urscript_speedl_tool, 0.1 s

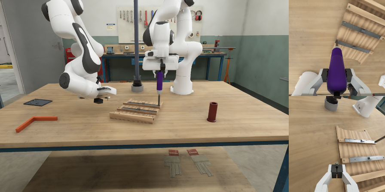R -218 326 914, 47 53 71, 88 -27 -38, 2. L 89 213 955, -1 100 0, -100 -1 -4, 33. Camera 1186, 0 33 94, 100 0 0

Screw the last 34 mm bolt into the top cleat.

speedl(in_tool([-0.008, 0.101, 0.031, -0.06, 0.21, 0.69]), a=5) # right
rq_move(255) # right
speedl(in_tool([0.000, 0.000, 0.000, 0.00, 0.00, 0.00]), a=5) # left
rq_move(255) # left
